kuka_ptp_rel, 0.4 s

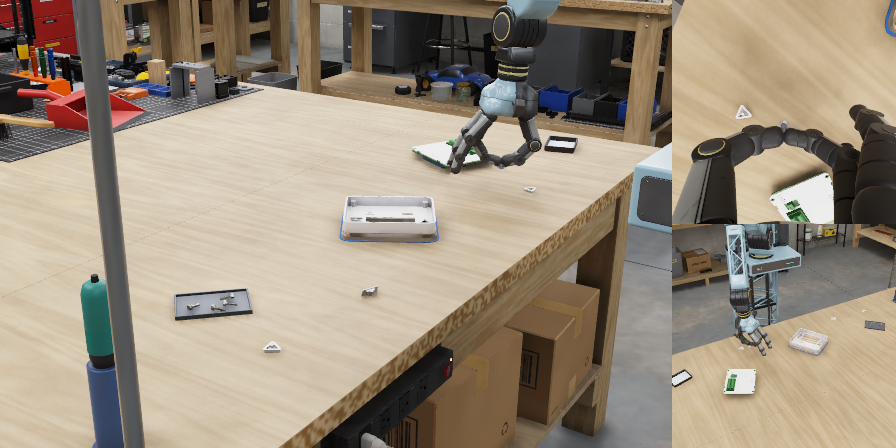R joints 38 46 11 104 -4 32 -64, 639 -306 56, 3 9 -100, 79 60 8, 0, tips 0 -12 158, 30 94 176, 0 9 160, -30 94 177. Torso joints 505. Camera -187 1253 602, 59 -72 -36, -78 -63 -1

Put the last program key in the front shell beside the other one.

PTP_REL {A1 -5.16, A2 -1.32, A3 3.99, A4 2.64, A5 -7.22, A6 -1.92, A7 -8.02}
